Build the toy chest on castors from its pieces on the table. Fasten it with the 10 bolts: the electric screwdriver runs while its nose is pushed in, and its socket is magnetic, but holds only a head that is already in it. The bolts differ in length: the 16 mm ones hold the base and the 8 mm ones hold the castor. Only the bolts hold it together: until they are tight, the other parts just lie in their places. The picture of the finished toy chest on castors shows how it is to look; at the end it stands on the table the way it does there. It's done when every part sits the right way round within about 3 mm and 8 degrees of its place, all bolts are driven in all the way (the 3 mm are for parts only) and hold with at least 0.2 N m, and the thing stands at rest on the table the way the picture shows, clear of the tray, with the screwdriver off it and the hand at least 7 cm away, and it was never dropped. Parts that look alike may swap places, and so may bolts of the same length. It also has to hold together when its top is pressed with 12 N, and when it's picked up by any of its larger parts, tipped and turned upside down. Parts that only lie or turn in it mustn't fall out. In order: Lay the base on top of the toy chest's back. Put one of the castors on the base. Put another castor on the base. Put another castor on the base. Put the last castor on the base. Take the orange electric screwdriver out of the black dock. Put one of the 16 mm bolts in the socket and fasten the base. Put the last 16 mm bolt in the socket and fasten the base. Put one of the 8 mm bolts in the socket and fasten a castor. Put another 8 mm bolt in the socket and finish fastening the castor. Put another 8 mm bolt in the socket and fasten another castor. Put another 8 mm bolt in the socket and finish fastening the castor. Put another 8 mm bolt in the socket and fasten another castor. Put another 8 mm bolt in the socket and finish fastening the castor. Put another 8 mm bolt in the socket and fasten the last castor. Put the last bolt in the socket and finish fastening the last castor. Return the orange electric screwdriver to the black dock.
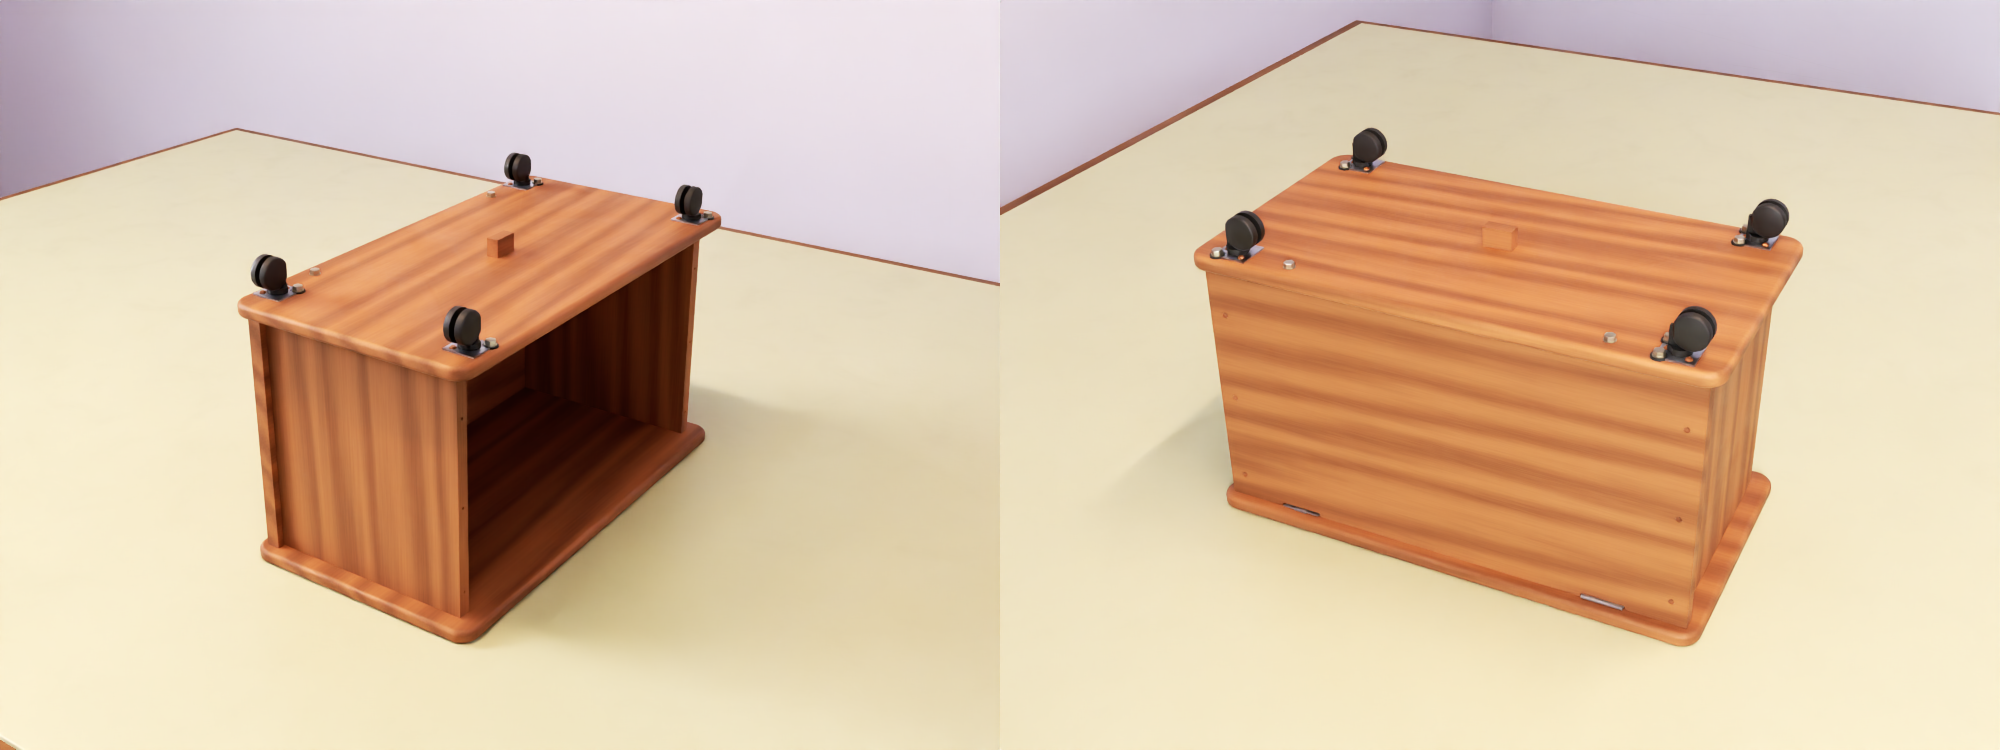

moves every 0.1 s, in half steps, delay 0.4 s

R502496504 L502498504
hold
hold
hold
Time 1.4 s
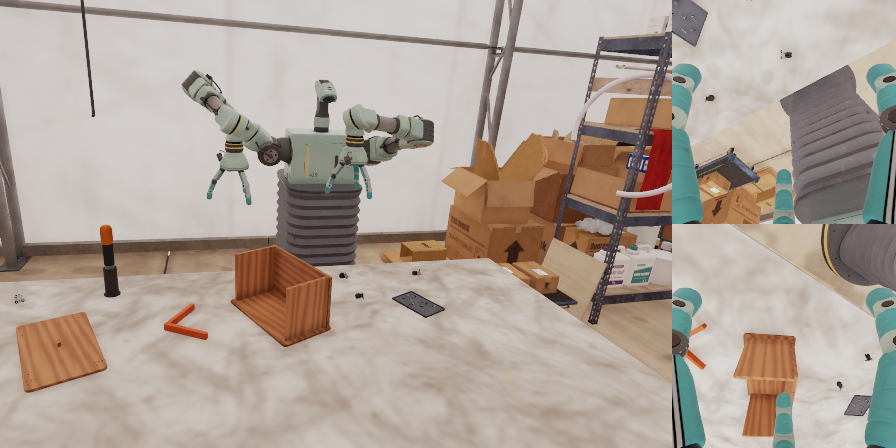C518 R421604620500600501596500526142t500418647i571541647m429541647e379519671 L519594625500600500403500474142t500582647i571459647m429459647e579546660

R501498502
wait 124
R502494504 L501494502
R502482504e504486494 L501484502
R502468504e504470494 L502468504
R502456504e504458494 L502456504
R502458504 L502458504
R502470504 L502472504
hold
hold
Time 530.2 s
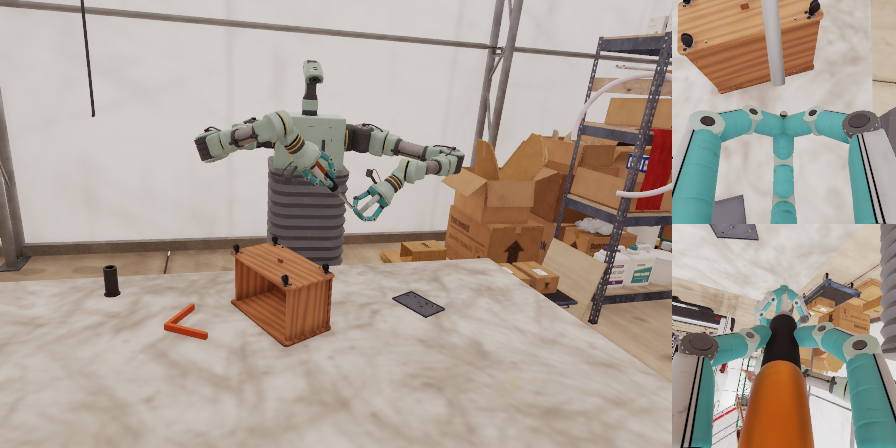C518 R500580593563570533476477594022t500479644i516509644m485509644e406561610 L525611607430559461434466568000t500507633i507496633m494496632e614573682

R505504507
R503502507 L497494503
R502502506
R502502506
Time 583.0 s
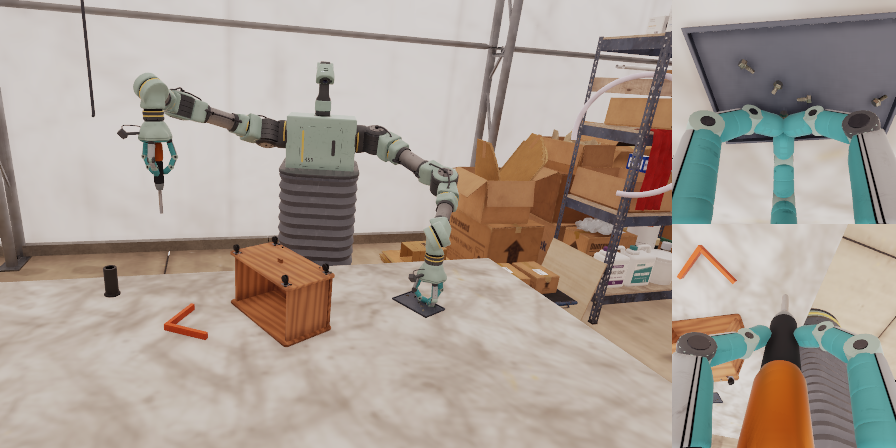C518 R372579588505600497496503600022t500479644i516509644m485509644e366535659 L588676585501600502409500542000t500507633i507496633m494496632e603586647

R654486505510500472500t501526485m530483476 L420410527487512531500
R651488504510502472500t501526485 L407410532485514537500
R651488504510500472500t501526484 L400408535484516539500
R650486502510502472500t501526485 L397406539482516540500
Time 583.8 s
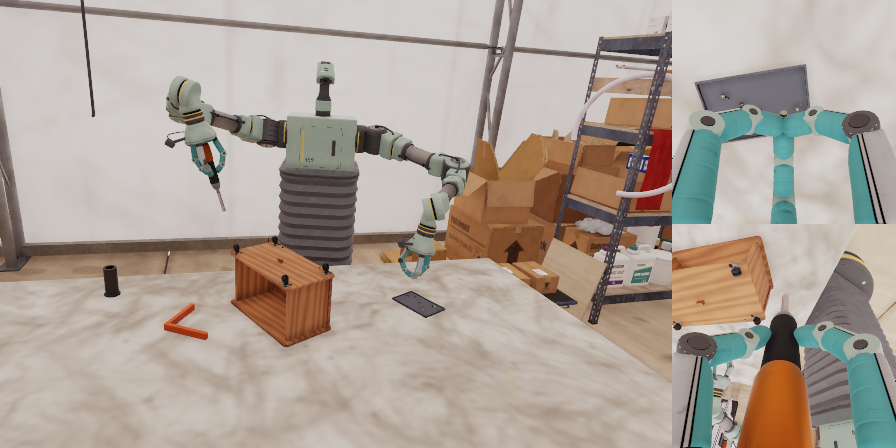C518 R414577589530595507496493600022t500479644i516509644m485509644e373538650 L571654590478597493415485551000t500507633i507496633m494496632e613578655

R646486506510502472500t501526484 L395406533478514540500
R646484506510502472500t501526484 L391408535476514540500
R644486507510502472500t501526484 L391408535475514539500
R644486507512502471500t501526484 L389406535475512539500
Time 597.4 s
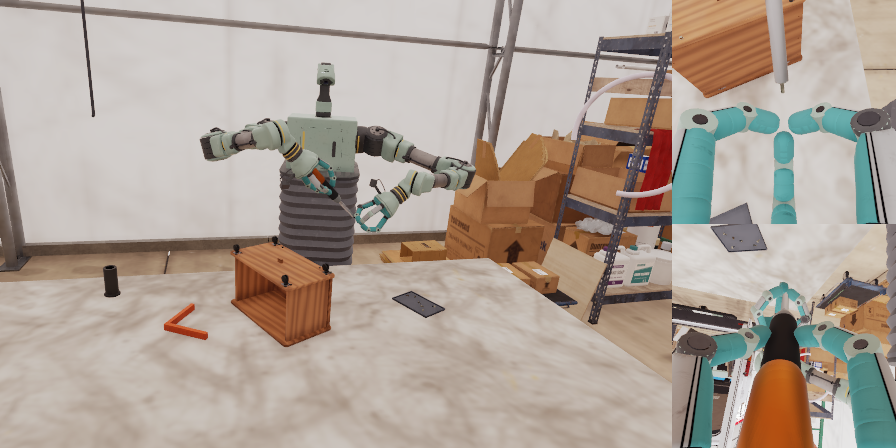C518 R500587597568570523491477597022t500479644i517509644m486509643e406563626 L527619607424559473446466577010t500513632i511493633m489493633e623583672

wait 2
Rm530482474 B500500502
B500498508
Ri468482474 B499496517
B498493527
B497492537
B497489547
B497487556
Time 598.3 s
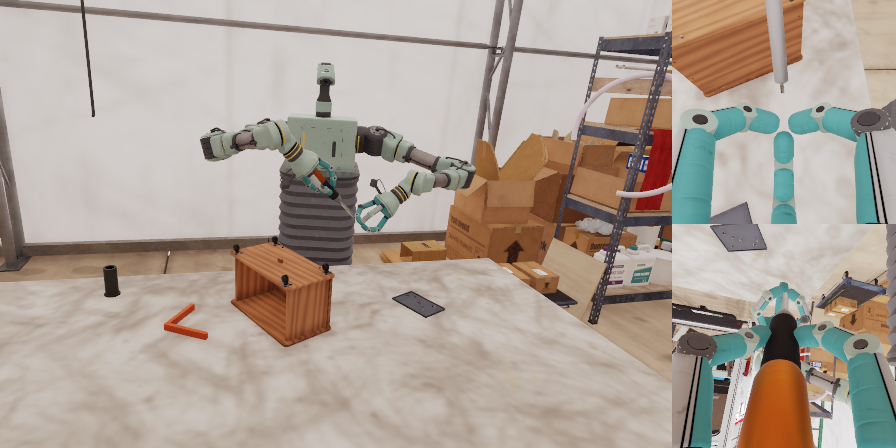C518 R501587597568570523490477597022t500479644i517509644m486509643e406563625 L528619607424559472445466576010t500513632i511493633m489493633e623583672

B497485564
B497484570
B497483576
B496481581
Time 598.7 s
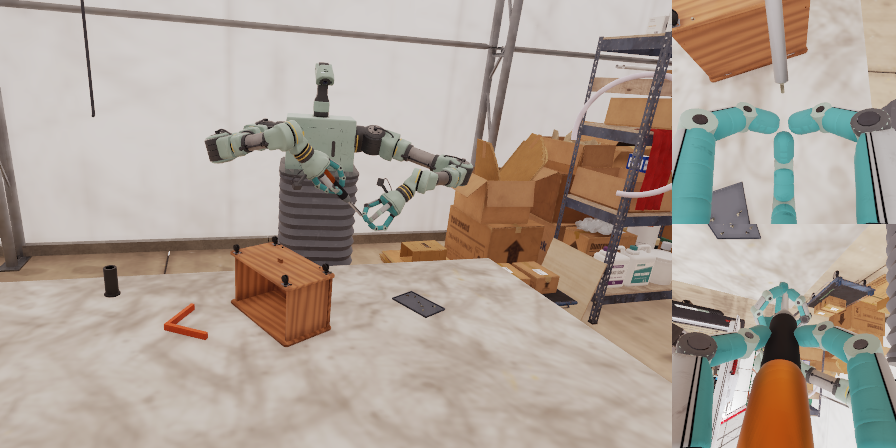C518 R509587600565569530481477595022t500479644i517509644m486509643e413563619 L536619612427559465438466571010t500513632i511493633m489493633e624583686

B496481585
B496480587
B496480588
B496479589
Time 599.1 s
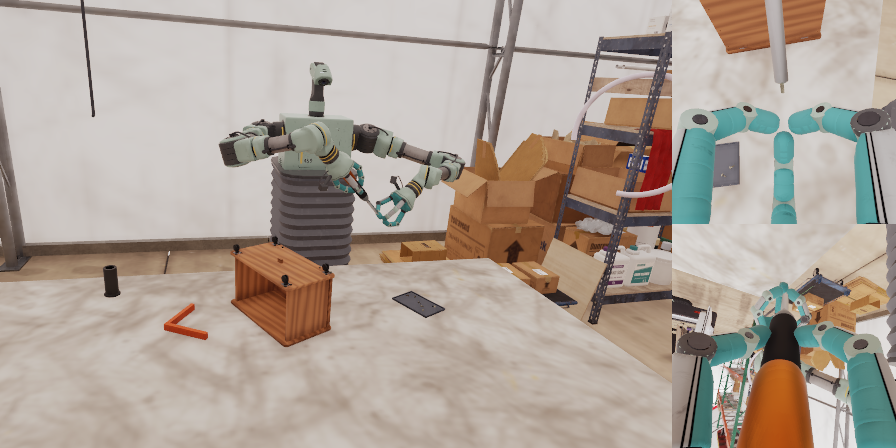C518 R526587606559569542464477590022t500479644i516509644m486509643e427563607 L549619624435559452426466558010t500513632i511493633m489493633e622583713

B496480587
B496480585
B496481581
B496482577
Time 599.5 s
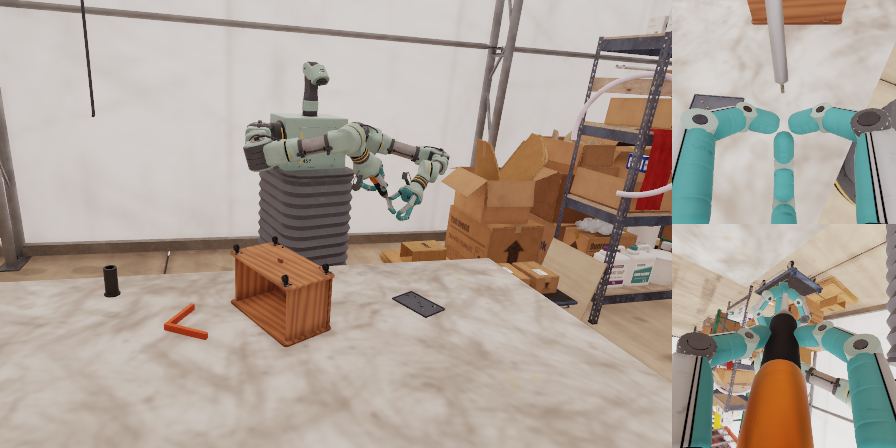C518 R545587620547570554443477579022t500479644i516509644m486509643e449563597 L563619642448558438414466539010t500513632i511493633m489493633e613583747

B496484570
B497486563
B497487556
B498489547
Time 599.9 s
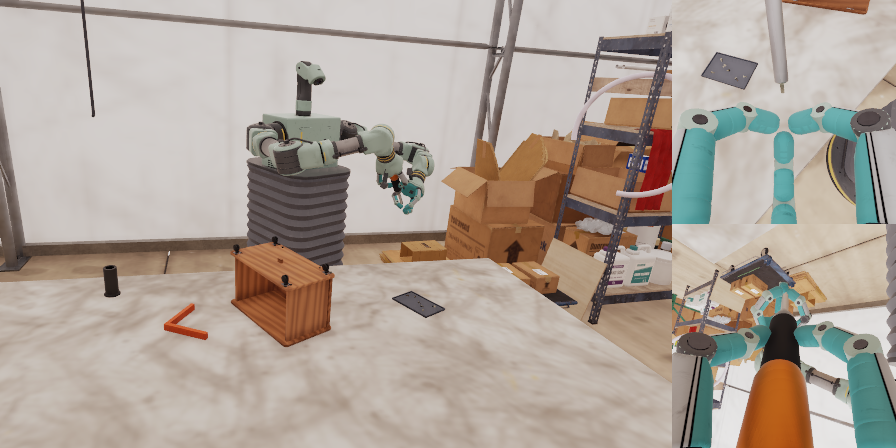C518 R559587637533570564426477563022t500479644i516509644m486509643e472563592 L572619663464559427408466517010t500513632i511493633m489493633e596583776

B498491538
B499494528
B499496518
B499498508
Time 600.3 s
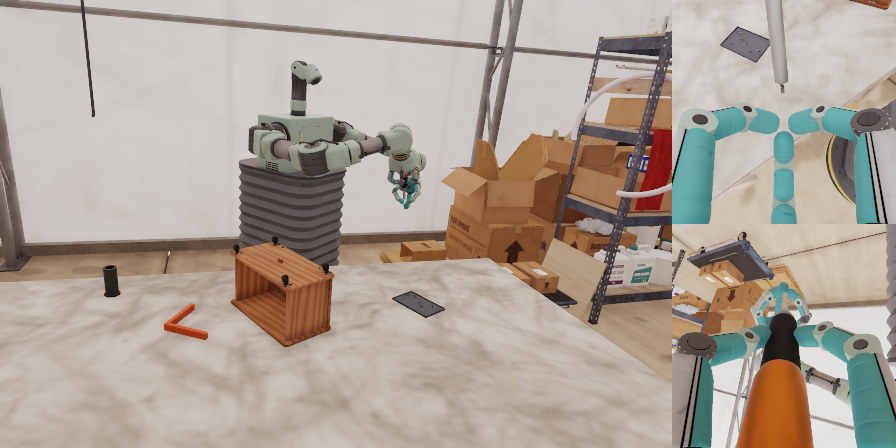C518 R568587652521570569416477549022t500479644i516509643m486509643e490563592 L576618680478558422406466500010t500513632i511493633m489493633e578583795

hold
hold
hold
hold
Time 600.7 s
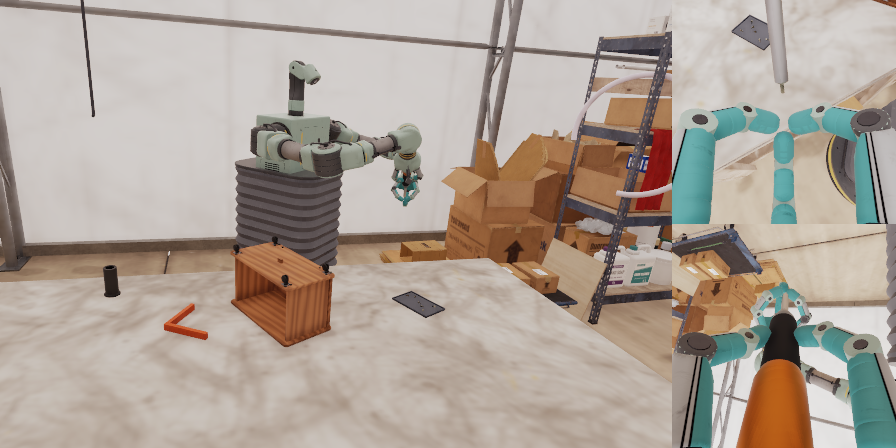C518 R571587659515570570412477541022t500479644i516509643m486509643e498563593 L576619688485559420406466492010t500513632i511493633m489493633e569583803

hold
hold
hold
hold
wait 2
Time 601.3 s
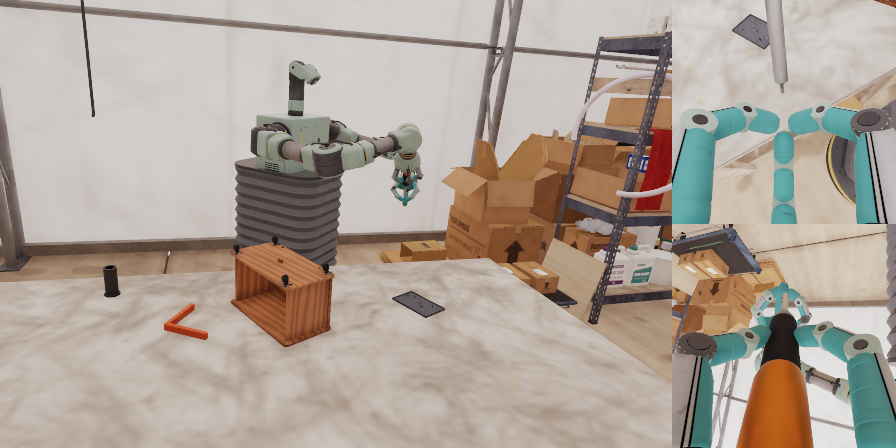C518 R571587660515570570412477541022t500479644i516509643m486509643e498563593 L576619688485559420406466492010t500513632i511493633m489493633e568583804

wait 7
R493494494
R490490487
R482486468497504503500
R473482451494506507500
R458482426490512513500
R445484404486516519500
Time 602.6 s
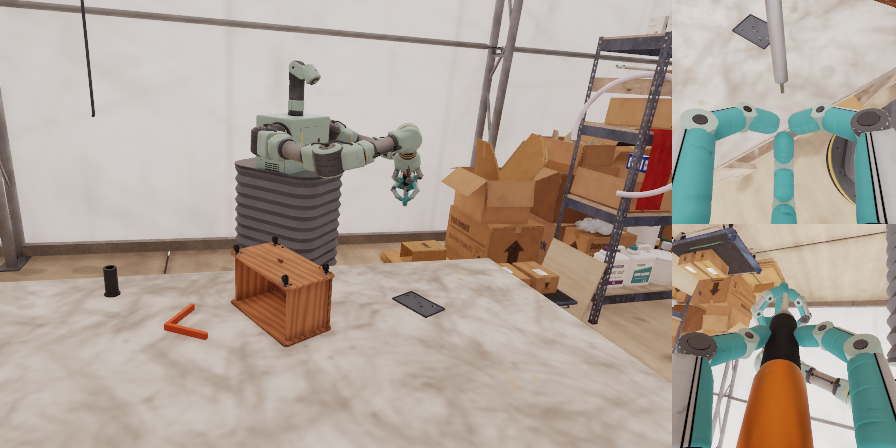C518 R571587660514570570412477541022t500479644i516509643m486509643e498563593 L576619688485559420406466492010t500513632i511493633m489493633e568583804

R433488387483520522500
R428494379481522523500
R422496376481524523500
R422496376480526524500
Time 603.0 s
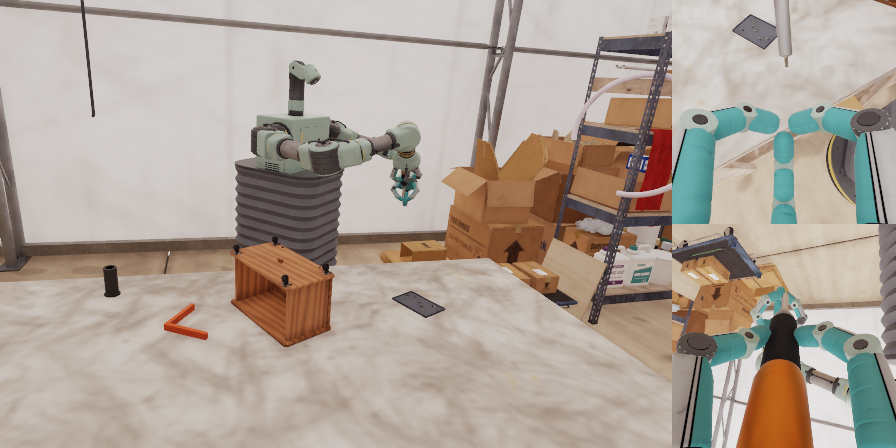C518 R568585654514571568414475544022t500479644i516509643m486509643e495561590 L576619688485558420406466492010t500513632i511493633m489493633e568583804

R422494375479528522500i469481474
R422492376479528522500
R422494376479528522500
R423496378479528522500m530482475
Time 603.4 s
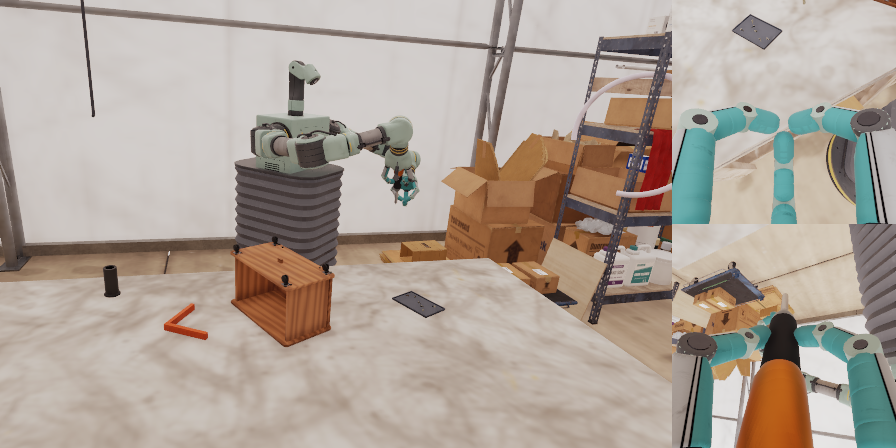C518 R558585636513579560422470555022t500479644i516509643m486509643e484556583 L576619688485559420406466492010t500513632i511493633m489493633e568583804

R423498378478528520500
R423500378477528518500
R423498378477530518500
R423496378476530516500
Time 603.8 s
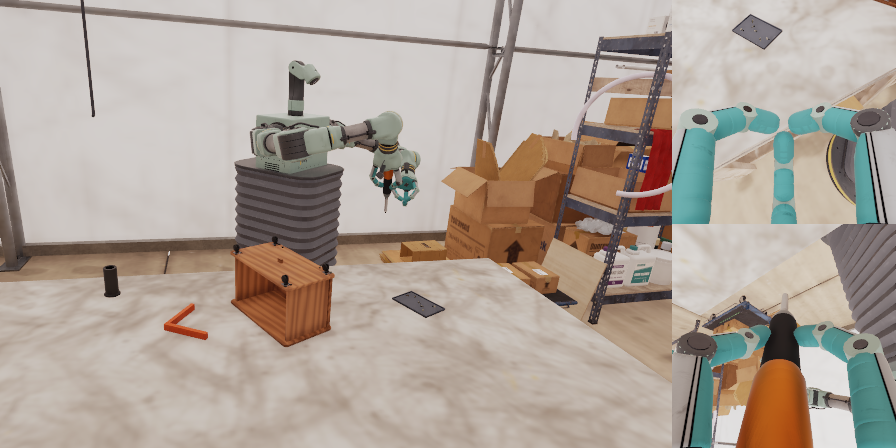C518 R547585617512586550435469569022t500479644i516509643m486509643e472550578 L576619688485559420406466492010t500513632i511493633m489493633e568583804

R423496378478530516500
R421496379478530514500
R421498379478532514500
R423496378477532512500
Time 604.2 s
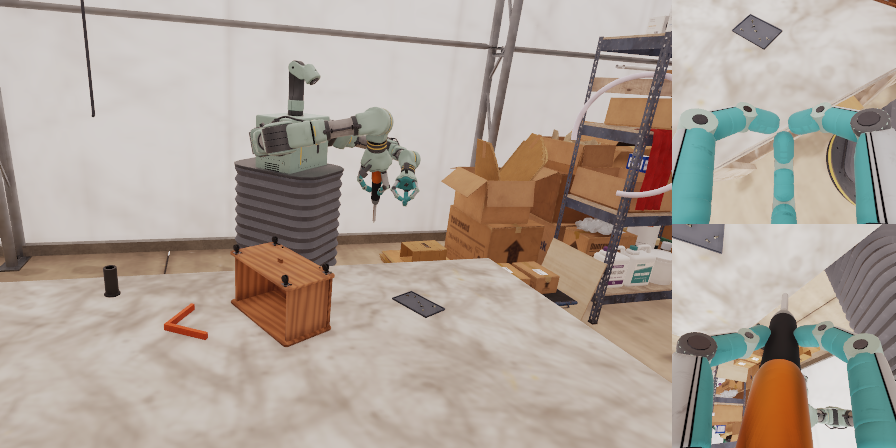C518 R536586598509592538449472581022t500479644i516509643m486509643e461546575 L576619688485559420406466492010t500513632i511493633m489493633e568583804

R426494379477532512500
R426494379476532510500
R426496379476532510500
R423496378475532508500
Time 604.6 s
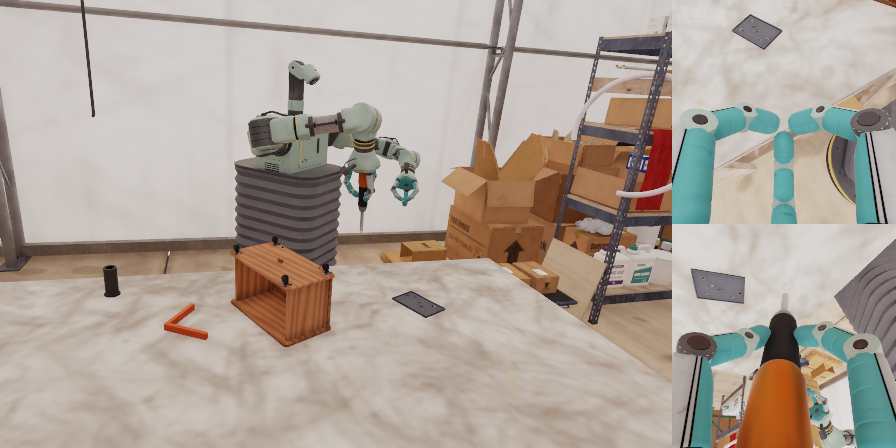C518 R525586579507596526465478591022t500479644i516509643m486509643e452543574 L576618688485559420406466492010t500513632i511493633m489493633e568583804

R429500387477530507500
R435506397479528507500
R450516421483522505500
R463522444486516504500
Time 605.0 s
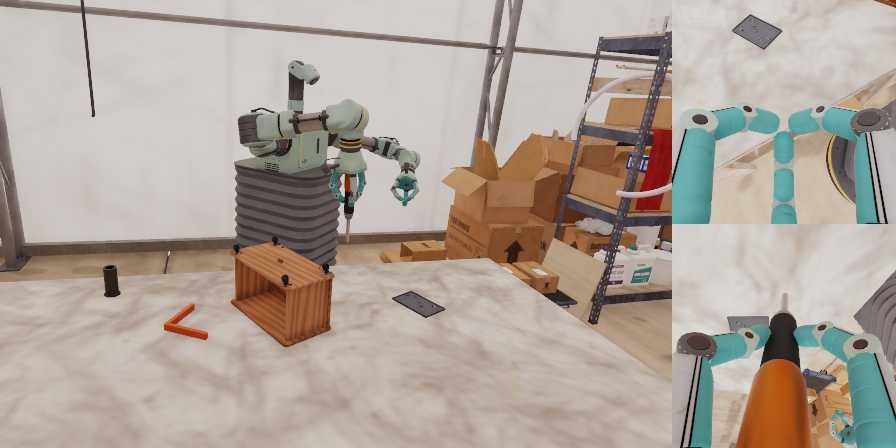C518 R514586560506599513482488598022t500479644i516509643m486509643e445542573 L576618688485559420406466492010t500513632i511493633m489493633e568583804

R478526468
R488522486
R497514497
hold
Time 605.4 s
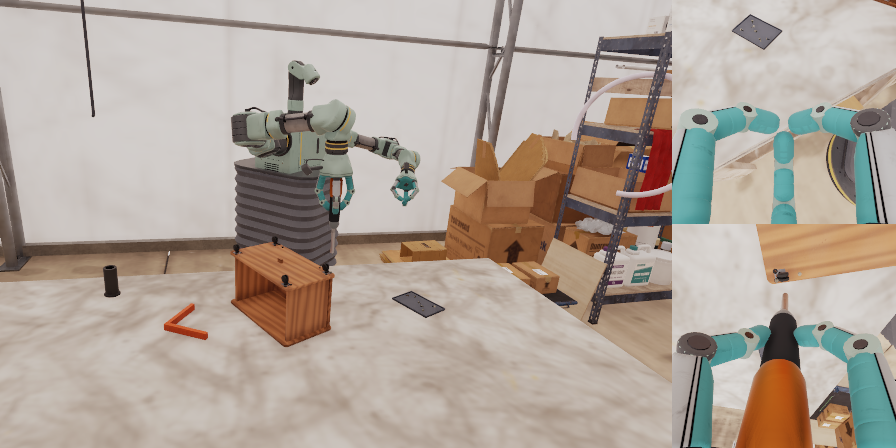C518 R505587542503600502497498600021t500479644i516509643m486509643e441542573 L576618688485559420406466492010t500513632i511493633m489493633e568583804

R500500504
Rm529481475
hold
hold
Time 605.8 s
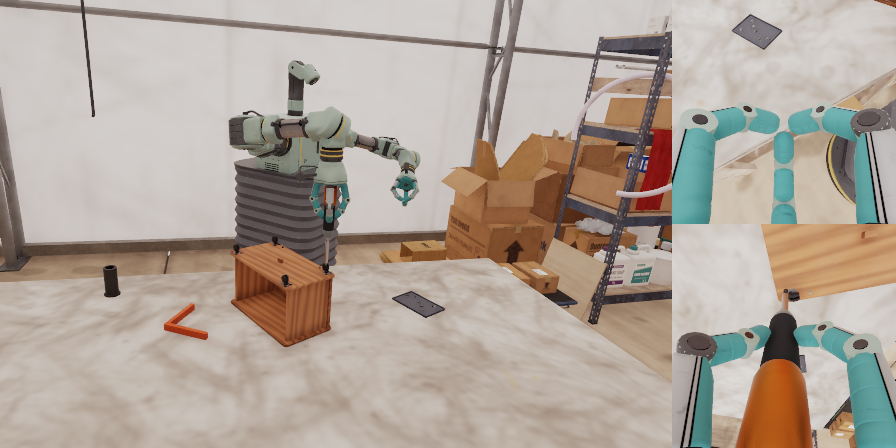C518 R502592538502600498501502600021t500479644i516509643m486509643e439544573 L576618688485559420406466492010t500513632i511493633m489493633e568583804

hold
hold
hold
hold
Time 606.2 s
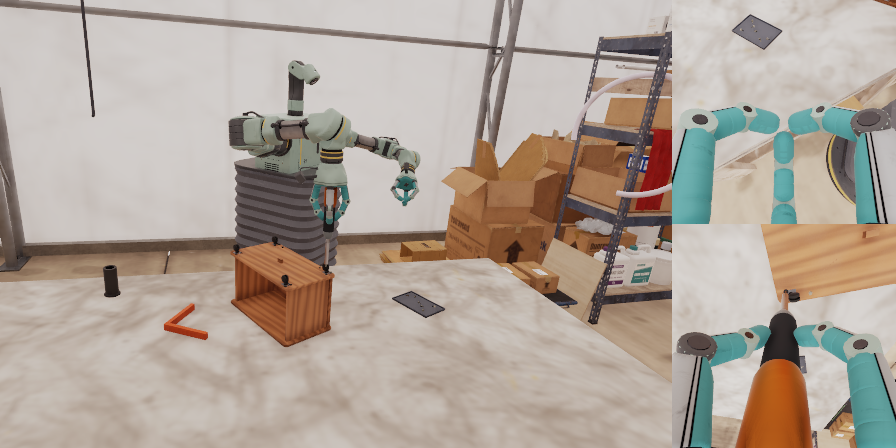C518 R502592538502600498501502600021t500479644i516509643m486509643e439544573 L576618688485559420406466492010t500513632i511493633m489493633e568583804

hold
hold
hold
hold
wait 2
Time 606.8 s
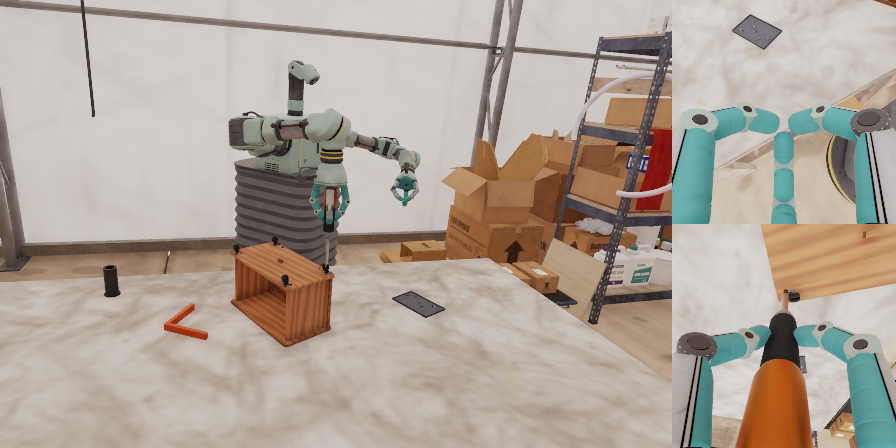C518 R502592538502600498501502600021t500479644i516509643m486509643e439544573 L576618688485559420406466492010t500513632i511493633m489493633e568583804

hold
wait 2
Ri468482475m530482475
R500500504
R500506504
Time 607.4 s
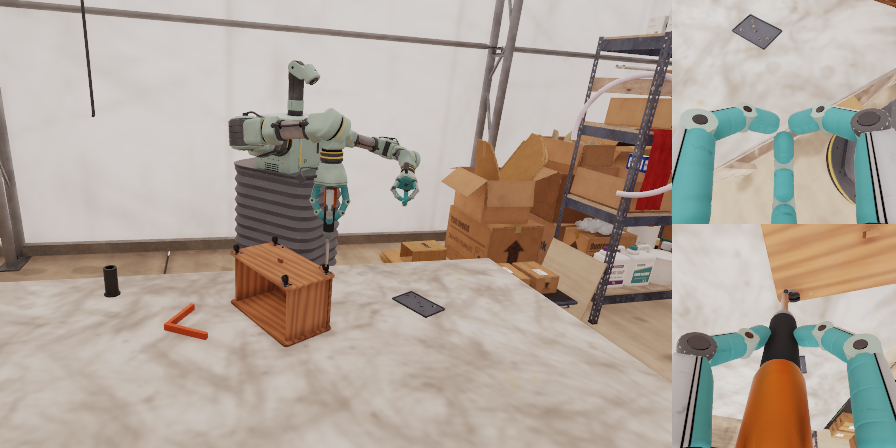C518 R502592538502600498501502600021t500479644i516509643m486509643e439544573 L576618688485559420406466492010t500513632i511493633m489493633e568583804

R500514506
R502520506
R502520506
R500518504
R499512503
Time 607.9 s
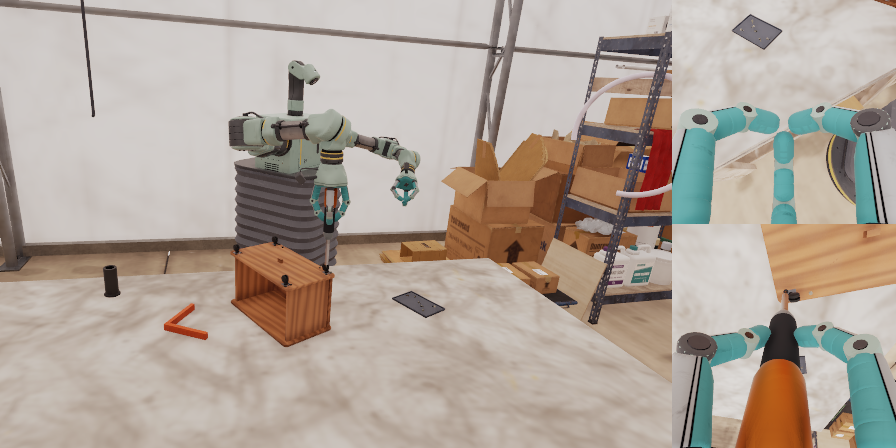C518 R502593538502600498501502600021t500479644i516509643m486509643e439545573 L576618688485559420406466492010t500513632i511493633m489493633e568583804

hold
R499504503
hold
R500500504
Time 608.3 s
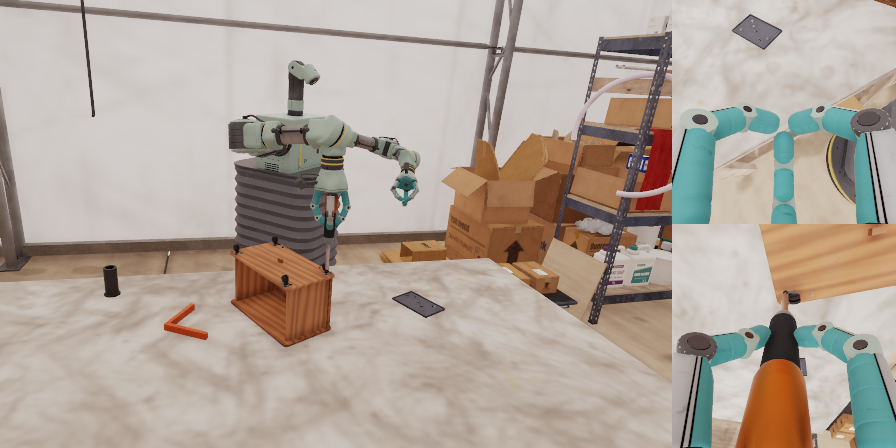C518 R503597538502600498501502600021t500479644i516509643m486509643e439546572 L576618688485559420406466492010t500513632i511493633m489493633e568583804

R500500504
hold
R497498503
hold
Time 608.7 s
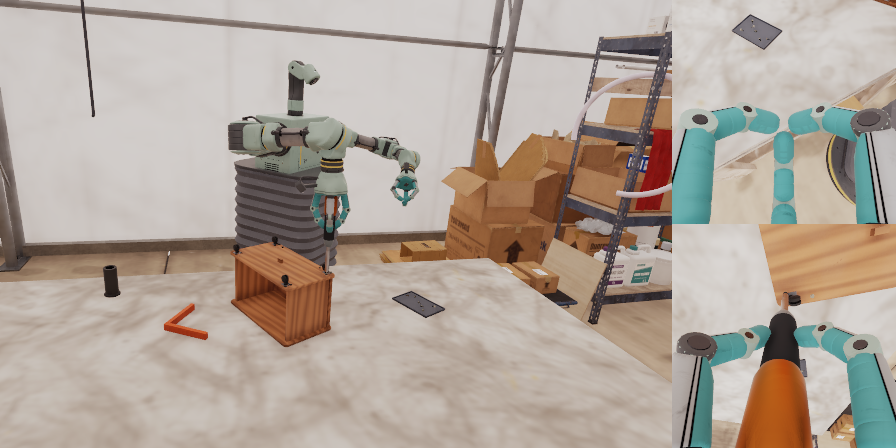C518 R503598538502600498501502600021t500479644i516509643m486509643e439547572 L576618688485559420406466492010t500513632i511493633m489493633e568583804

R497496503
hold
hold
hold
hold
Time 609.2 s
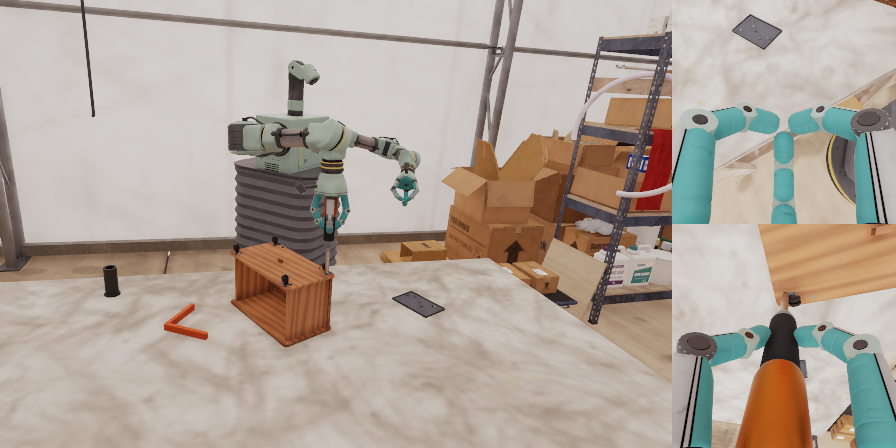C518 R503599538502600498501502600021t500479644i516509643m486509643e439548572 L576618688485559420406466492010t500513632i511493633m489493633e568583804

Re510510498
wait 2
R499498503
R499500503
R496506502
R496510502
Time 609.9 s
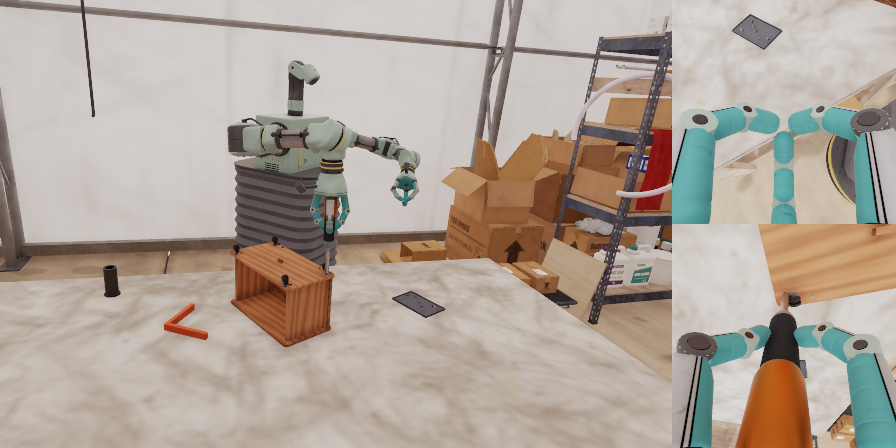C518 R503599538502600498501502600021t500479644i516509643m486509643e439549572 L576619688485559420406466492010t500513632i511493633m489493633e568583804

R496516502t500521488i473485480m526485480
R496522500501500502500t500517492i478487486m521488486
R495528498t500509496i489493494m511494494
R494532496502500504500t500499500i499500500m500499500
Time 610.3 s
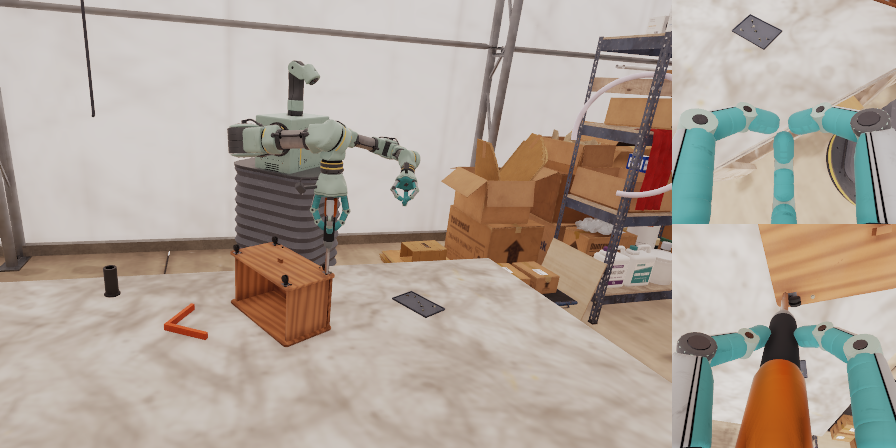C518 R503599538503600498501502600021t500479644i516509643m486509643e439549572 L576618688485559420406466492010t500513632i511493633m489493633e568583804

R492536497t500498500i501501500m499500500
R491540495502502506500t500498500i502501500m498501500
R491544493500502506500t500497500i503502500m497502500
R490546491t500496501i505503501m494504501
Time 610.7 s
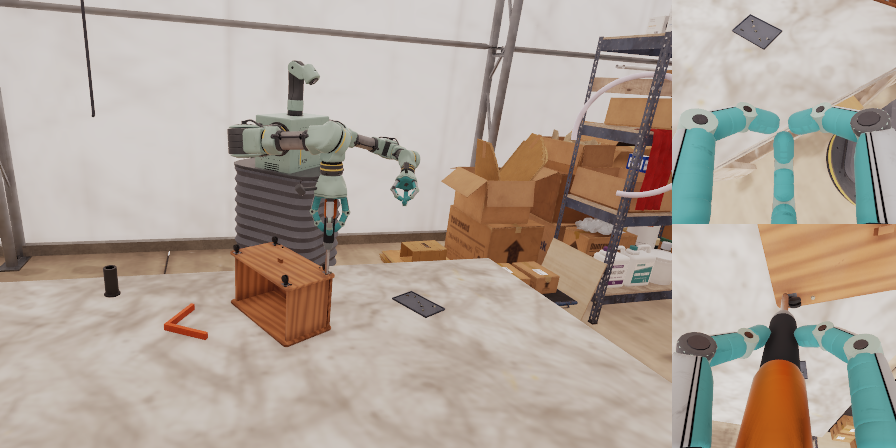C518 R503600539503600498501502600023t500478644i517509644m485509644e439550572 L576618688485558420406466492010t500513632i511493633m489493633e568583804

R488546492499500507500t500495501i505503501m493504501
R487548490t500495503i504503503m495502503
Rt500497502i502502502m498501502
Rt500508498i489494497m511493497
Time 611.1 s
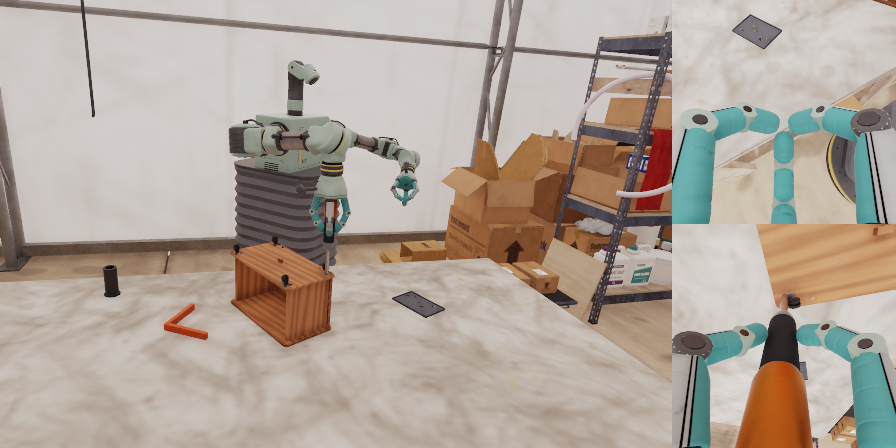C518 R503601539502600498501502600029t500475644i519511644m482511644e440550572 L576618689485558420406466492010t500513632i511493633m489493633e569584803

Rt500522491i474485486m526485486
R489548494t500529486i466480477m534481477
Rt500496503i507504503m494504503
Rt500493503m494504503
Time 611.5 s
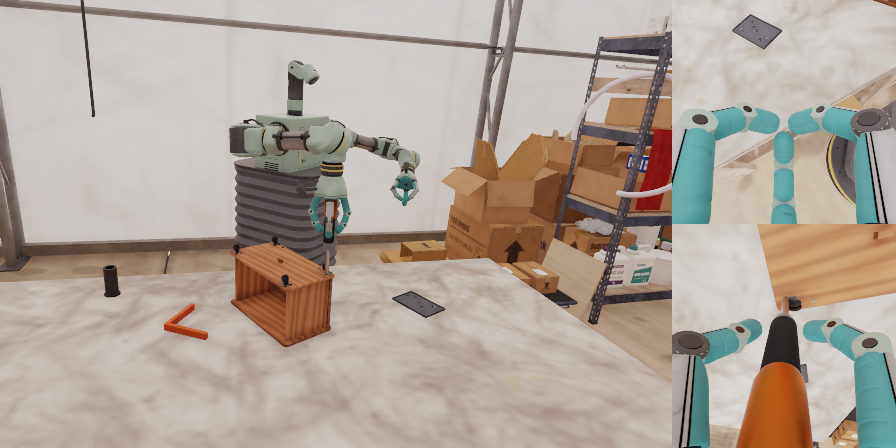C518 R502601538501600496501504600040t500470647i524514646m477513646e440550572 L576618689485558420406466492010t500513632i511493633m489493633e569584803

Rt500507498i489493496m512493495
R491548493t500523488i471483481m529483480
Rt500532481i462478469m538478469
R491544493t500526485i468481474m534481473
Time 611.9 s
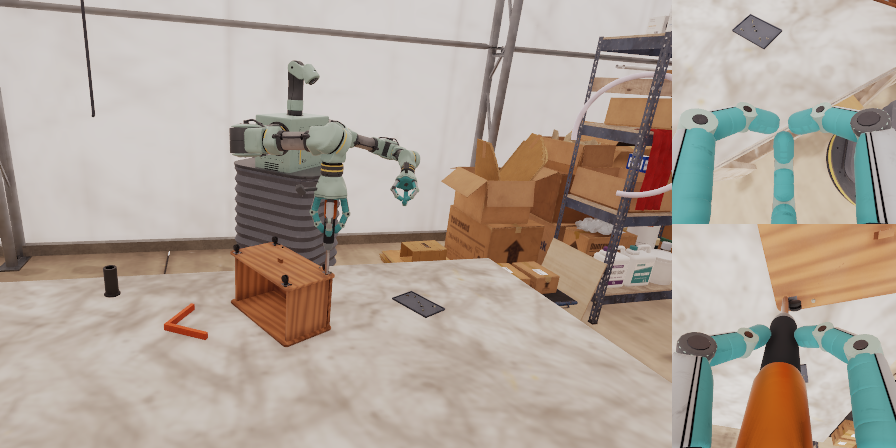C518 R502601538501600496501504600026t500477645i517510644m482510645e440550572 L576618689485558420406466492010t500513632i511493633m489493633e569584803

R491546493t500527484i466481472m535480471
Rt500528483i466480471m535480470
hold
hold
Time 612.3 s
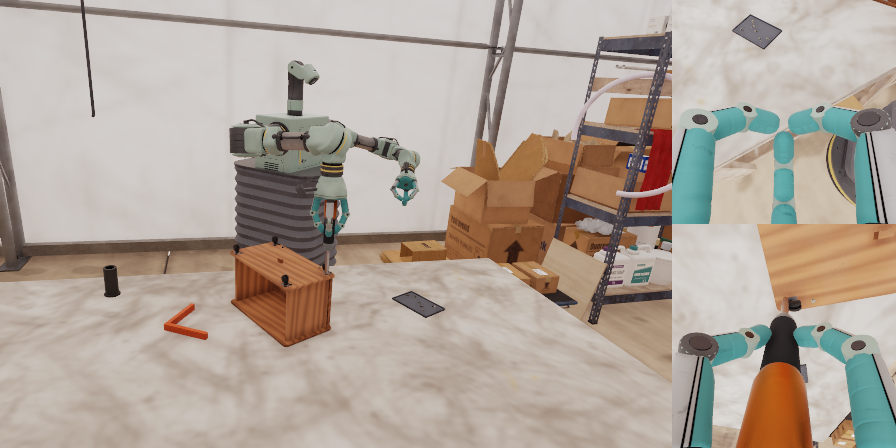C518 R502601538501600497501503600022t500479645i515509644m484509645e440550572 L576618689485558420406466492010t500513632i511493633m489493633e569584803

R489546494
hold
R491546493
hold
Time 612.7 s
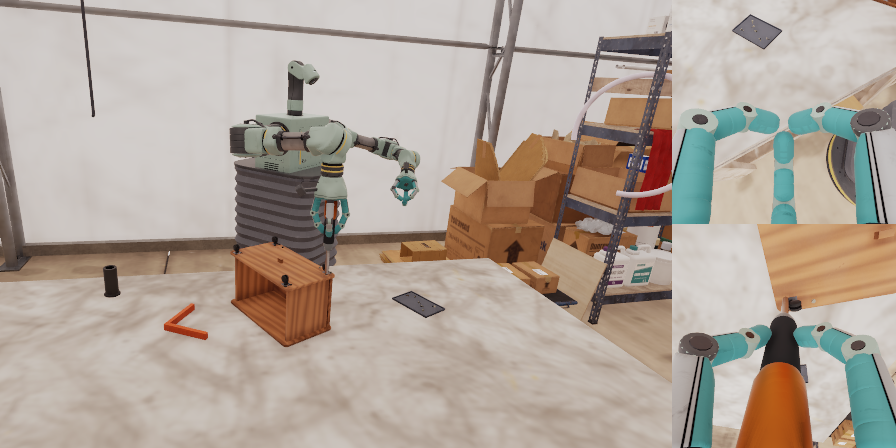C518 R503601538501600497501503600022t500479645i515509644m484510645e440550572 L576618689485558420406466492010t500513632i511493633m489493633e569584803

R491546493
hold
R489546494
hold
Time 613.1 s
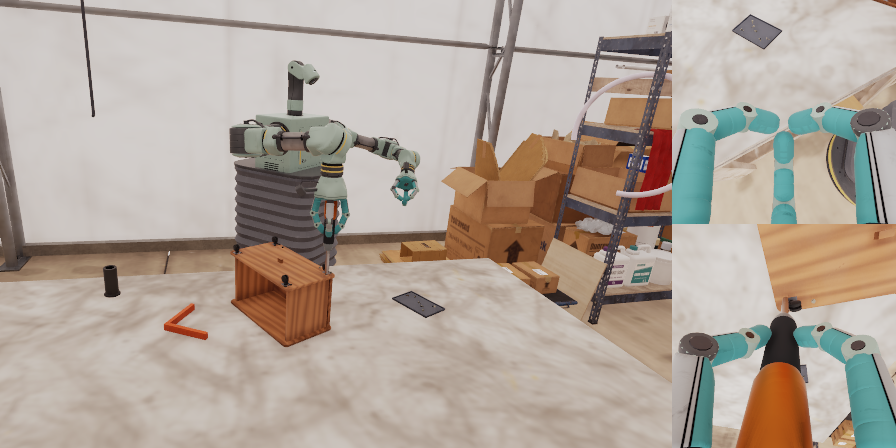C518 R502601538501600497501503600022t500479645i515509644m484510645e440551572 L576618689485558420406466492010t500513632i511493633m489493633e569584803

hold
R489548494
hold
hold
